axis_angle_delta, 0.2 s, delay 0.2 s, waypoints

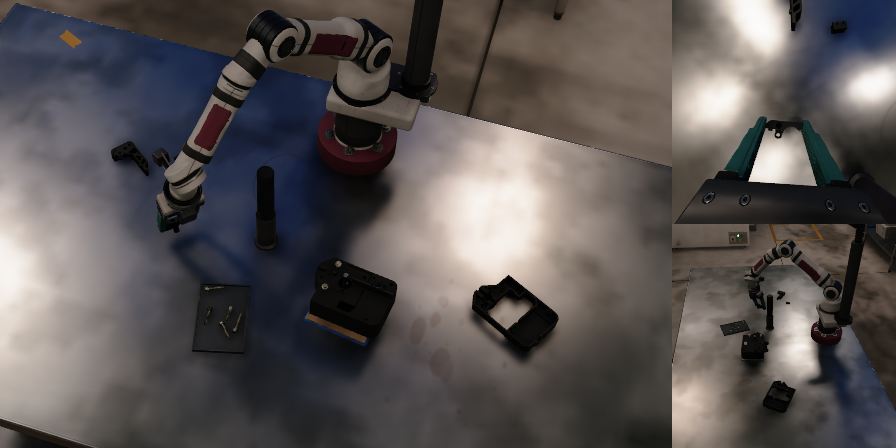R 340 -274 40, -23 -24 -94, -71 70 0, 51. Camera 1371 277 1568, -59 -13 -80, -29 96 5

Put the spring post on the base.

position: 1.0 5.1 6.5; rotation: 0.03 0.05 1.00 5.2; gripper: 4.1
